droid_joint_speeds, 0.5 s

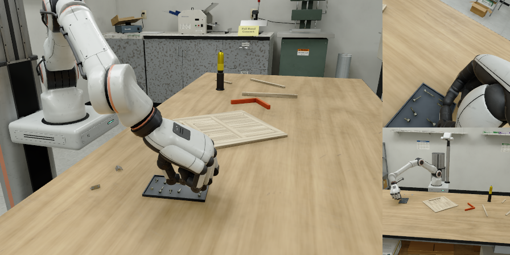R joints 43 49 65 22 75 -93, 661 -353 789, -9 24 -97, 97 26 -2, 0, tips 24 56 155, 26 77 157, 9 63 97, -14 58 86, -30 57 78. Torso joints 380. Base. Camera 858 -972 1167, -28 90 -34, 96 29 -1

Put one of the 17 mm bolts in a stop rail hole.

[-0.13, -0.07, 0.02, -0.34, 0.06, 0.33, 1.00, 0.000, 0.000, 0.000, 0.000, 0.000, 0.000, 0.000, 0.000, 0.000, 0.000, 0.000, 0.000, 0.000, 0.000, 0.000, 0.000, 0.000, 0.000, 0.000]
